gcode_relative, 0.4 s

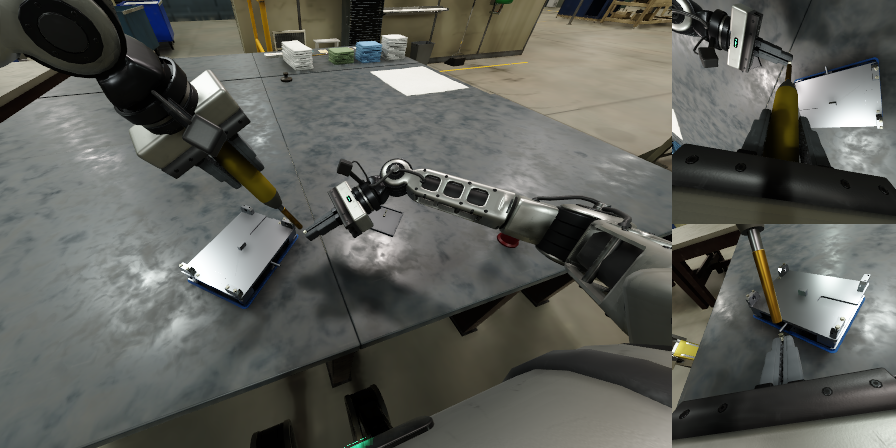R 443 -77 85, -1 88 -47, 100 1 -1, 2. L 443 14 259, 30 -35 -89, -18 89 -42, 34. Base. Head -18 47. Camera 116 -25 461, 65 -21 -73, -31 -95 0

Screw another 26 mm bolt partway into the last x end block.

T1 G91 G1 X0.3 Y5.0 Z11.0 A0.0 B0.0 C0.0 S4.4
T2 G91 G1 X0.0 Y0.0 Z0.0 A0.0 B0.0 C0.0 S0.0
